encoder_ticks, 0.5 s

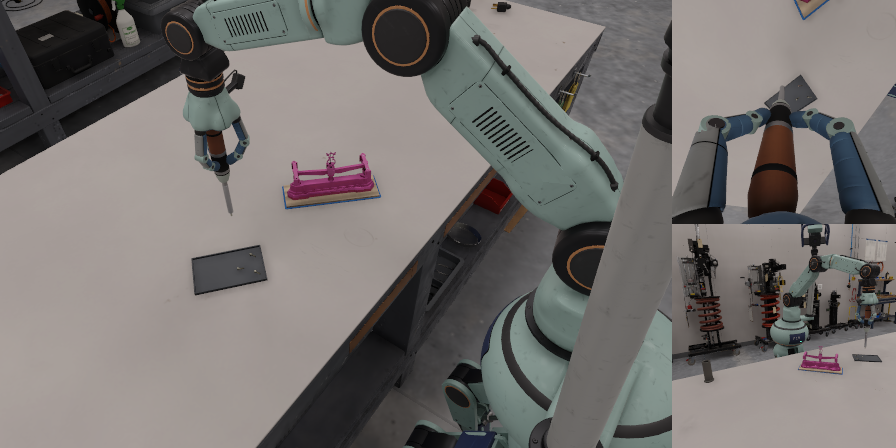R joints -11 37 63 -1 70 -153, 598 119 240, 1 1 -100, -96 28 -1, 22, tips 0 -25 145, 14 7 144, -15 6 144. Torso joints 253. Base. Camera -20 567 836, 42 -54 -73, -79 -61 -1
1922,2474,2763,2033,2843,312,22,0,-25,145,14,7,144,-15,6,144,253,0,0,2048

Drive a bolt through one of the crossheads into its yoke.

2050,2411,2835,2051,2836,392,7,-2,6,128,-6,-10,128,10,-18,121,253,0,0,2048
